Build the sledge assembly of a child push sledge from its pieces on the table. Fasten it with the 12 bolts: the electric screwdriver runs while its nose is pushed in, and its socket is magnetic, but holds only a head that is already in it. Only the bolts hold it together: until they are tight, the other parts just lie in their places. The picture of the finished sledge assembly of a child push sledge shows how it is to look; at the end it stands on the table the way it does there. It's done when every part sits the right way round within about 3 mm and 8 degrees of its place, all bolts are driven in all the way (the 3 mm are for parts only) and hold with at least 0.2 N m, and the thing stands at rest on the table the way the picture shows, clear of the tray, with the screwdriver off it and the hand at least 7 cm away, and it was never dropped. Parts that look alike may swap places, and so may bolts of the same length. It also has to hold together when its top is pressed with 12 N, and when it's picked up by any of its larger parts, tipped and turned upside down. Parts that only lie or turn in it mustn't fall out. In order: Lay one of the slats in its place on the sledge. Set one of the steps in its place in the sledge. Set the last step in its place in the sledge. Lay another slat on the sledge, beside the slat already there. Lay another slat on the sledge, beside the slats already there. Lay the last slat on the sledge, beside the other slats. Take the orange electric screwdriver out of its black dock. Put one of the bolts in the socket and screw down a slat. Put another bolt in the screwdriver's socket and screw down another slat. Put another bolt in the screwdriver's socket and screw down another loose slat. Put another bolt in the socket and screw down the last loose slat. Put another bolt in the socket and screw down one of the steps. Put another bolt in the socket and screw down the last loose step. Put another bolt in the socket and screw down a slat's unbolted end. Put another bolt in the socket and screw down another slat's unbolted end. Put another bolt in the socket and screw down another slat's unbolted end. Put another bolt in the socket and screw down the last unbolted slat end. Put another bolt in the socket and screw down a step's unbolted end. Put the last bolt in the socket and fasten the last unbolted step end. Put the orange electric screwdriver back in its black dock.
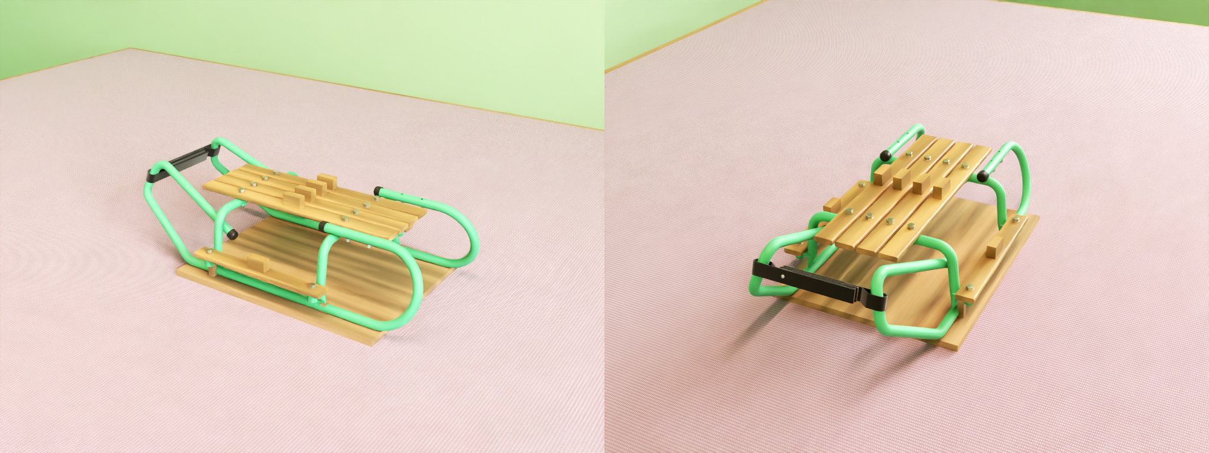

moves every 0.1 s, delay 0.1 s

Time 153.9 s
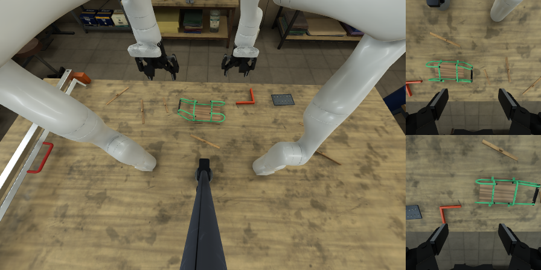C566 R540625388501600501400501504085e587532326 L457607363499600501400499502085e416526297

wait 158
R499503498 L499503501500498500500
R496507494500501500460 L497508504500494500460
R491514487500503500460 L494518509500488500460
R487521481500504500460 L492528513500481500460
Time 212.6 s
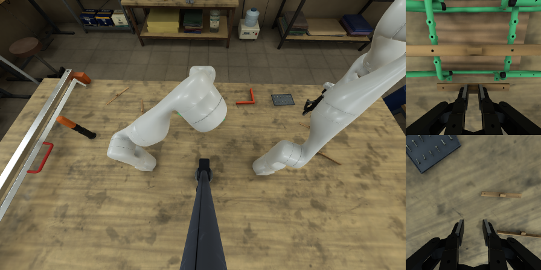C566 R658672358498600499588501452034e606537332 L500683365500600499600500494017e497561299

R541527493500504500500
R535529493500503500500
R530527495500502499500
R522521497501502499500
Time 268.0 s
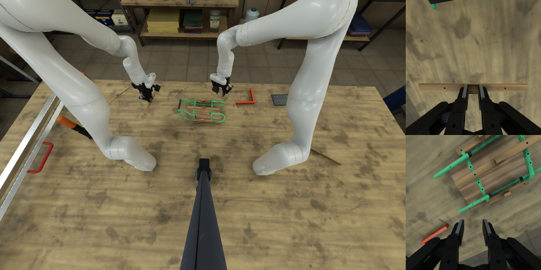C566 R537669397502600501426501567034e574542346 L427669387498600500466499406017e419532334

R550499479499528500500 L554501499499527499500e516503507
R551501479500529500500 L554502500500527499500
R549500479500529500500 L555502499500527500500
R549499479500528500500e510488473 L555500500501527500500
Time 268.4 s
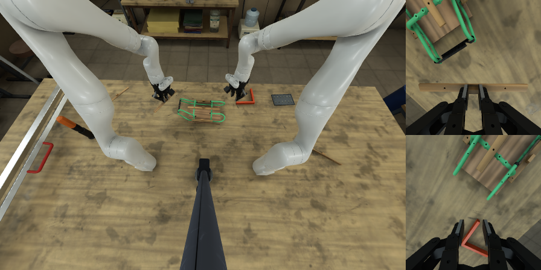C566 R555669388501600500456501590034e581535334 L446669387499600500436499423017e425534338

R550498479500528500500 L556499498500527500500
R551499479500529500500 L556499497500527499500
R551500480500529500500 L555500498500527499500
R550501479499528499500 L553503499500527500500
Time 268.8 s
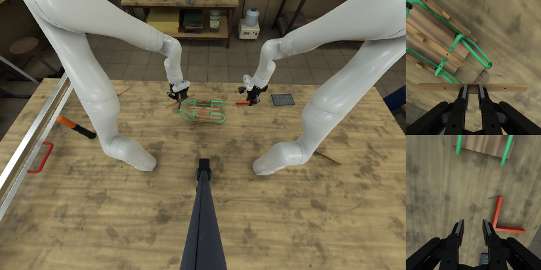C566 R578668378501600500502500600034e585531324 L472669386499600501409499459017e433537343

R549500478499528499500 L554504501500527500500
R549499477500528500500 L553506500500526500500
R548499475500528500500 L545508500500522500500
R548499473500527500500 L533510499500516500500
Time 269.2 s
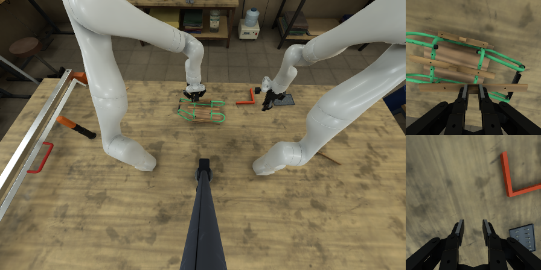C566 R596668369500600499537501593034e589529317 L491671387499600500400499491017e443544352

R547500472499526500500 L520509500500510499500
R548500473499526499500 L511507501501506499500
R547501472500526499500
R547501471500526499500 L501501500500501500500
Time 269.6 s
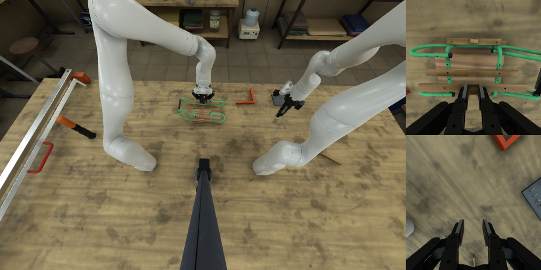C566 R615668357500600498570501572034e592528312 L499674387499600501400499505017e447547355

R545500471500527500500
R544500472500527500500
R545502472499526500500 L500501500
R546504470499526499500
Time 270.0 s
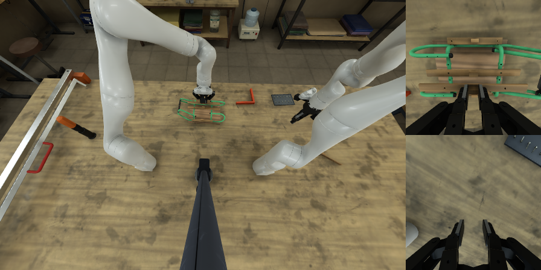C566 R636668344499600499594502535034e597529311 L499674387499600501400499505017e447547355

R547502470500526499500
R546501469500526499500
R544503469500526500500 L500499500
R542508469500525500500
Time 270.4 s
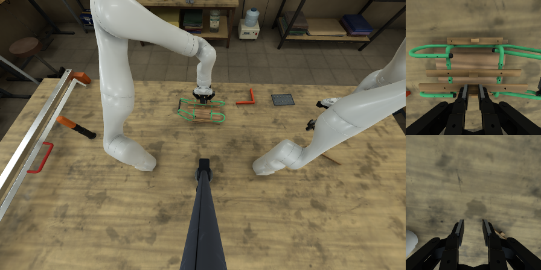C566 R653669332499600499600501502034e606531314 L499674387499600501400499505017e447547355

R539513469499523500500
R535519469499522500500
R534525469500521499500
R532528469500519499500e541519509
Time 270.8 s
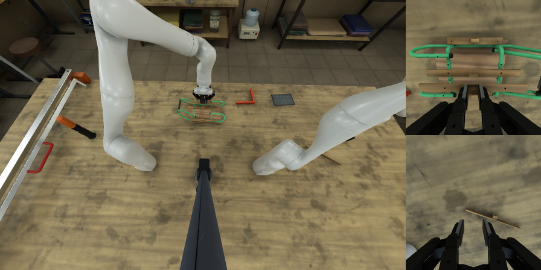C566 R668676320498600499595502468034e621537318 L499674387499600501400499505017e447547355

R528526472500517499500
R523520476500514499500
R517513483500510499500
R511508490500506500500
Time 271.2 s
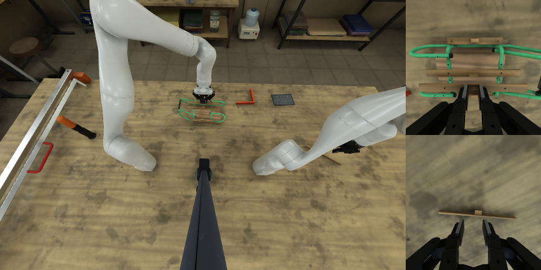C566 R679686309498600499585501447034e634543319 L499674387499600501400499505017e447547355

R506503496500503500500
hold
hold
hold
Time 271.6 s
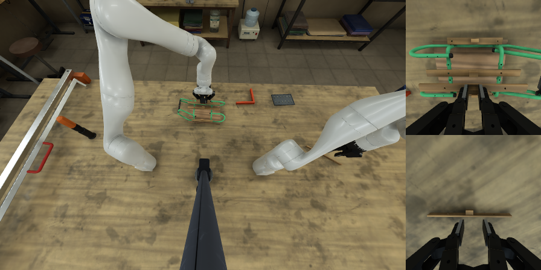C566 R681687307498600499583501444034e636544319 L499674387499600501400499505017e447547355

hold
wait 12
L500502500
L500504500
L500506499
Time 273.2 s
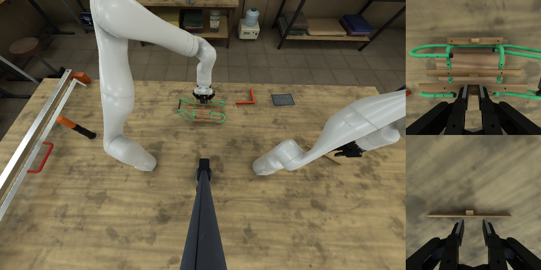C566 R681687307498600499583501444034e636544319 L499675387499600501400499505017e447548355

L500507499e505501499
L501509499
L500509500
L501507500
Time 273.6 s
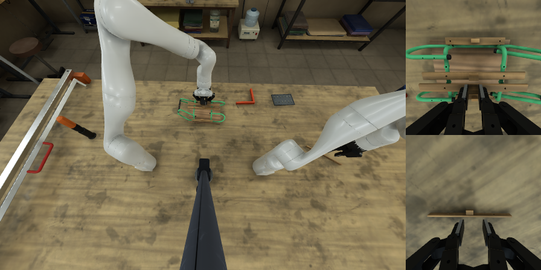C566 R681687307498600499583501444034e636544319 L499679387499600501400499505017e449549356

L500505500
L500504499
L499503499
L499502500
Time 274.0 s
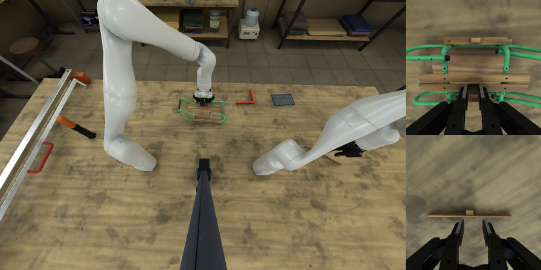C566 R681687307498600499583501444034e636544319 L499680387499600501400499505017e449549356

hold
hold
L500500500
hold
hold
L500500500
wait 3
L500500500500500500515
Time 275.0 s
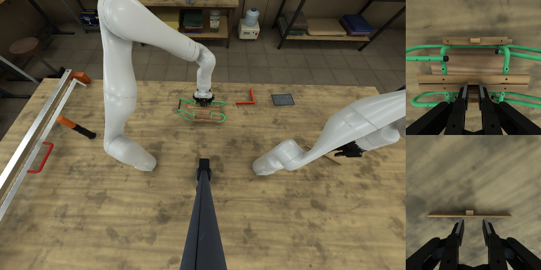C566 R681687307498600499583501444034e636544319 L499681387499600501400499505017e449549356

L500500500500500500514
hold
hold
hold
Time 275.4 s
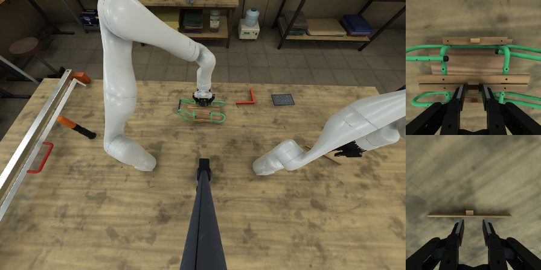C566 R681687307498600499583501444034e636544319 L499681387499600501400499505031e449549356

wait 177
R500501501499500501500 L500498500
R500502502496500503500 L500495500
R501506505491500506500 L497491501500499500503
R502510508485500510500 L490486502500498500500
R502513509481500513500 L482483503500497500500
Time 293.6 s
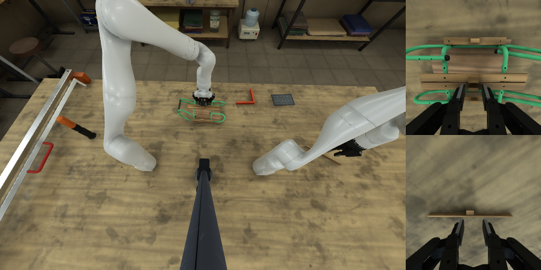C566 R681688308492599491582501443034e639551330 L498678387499600501400499505035e447547355

R502513510479500514500 L473482506500495500500
R502514508480500513500e520550545 L465484508500494500500
R500514506484500511500e519541528 L456485511500492500500
R499513501489501507500 L451488511499491500500
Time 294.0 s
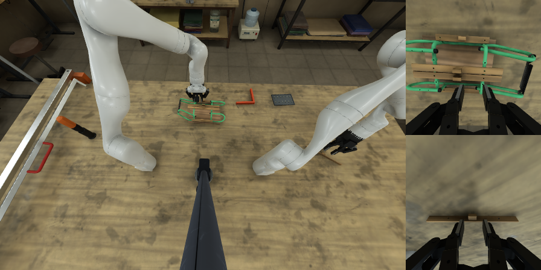C566 R682694312473589463582501443034e646569348 L484670390499600502400499495034e437542350

R498511499 L447493512499491500500
R498509497 L448498512500491500500
R498506497500500501500 L449499512500491500500
R497505498500500501481 L449499512500490500500
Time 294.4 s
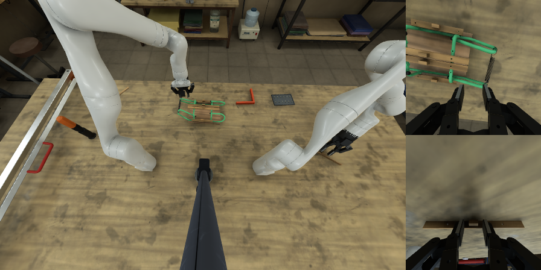C566 R681697311469586459582501442034e649574350 L462668395499600501402500482034e425538347

R499503498 L448499511500490500500
L448499509499491501500
L449499510499491501500e484498496
R500500500500500500497 L450499512500490500500
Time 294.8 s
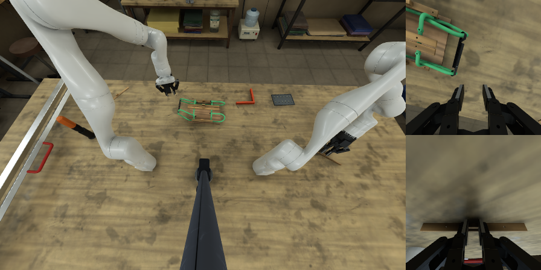C566 R681698311469586459581502442017e649575350 L440668400499600500405499469034e417537345

L449501513500490500500
R500500500500500500496 L449501512500491500500
L450501511500491500500
L450500511500491500500
